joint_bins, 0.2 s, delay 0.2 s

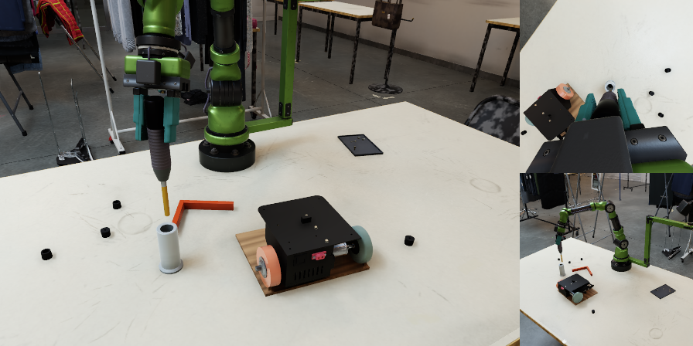R joints 21 12 -20 88 -13 71 -24, 380 -289 287, 28 -21 -94, -61 -79 -1, 38. Camera 999 -427 557, -77 42 -49, 47 88 2

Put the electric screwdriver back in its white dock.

129 132 129 138 136 112 131 77
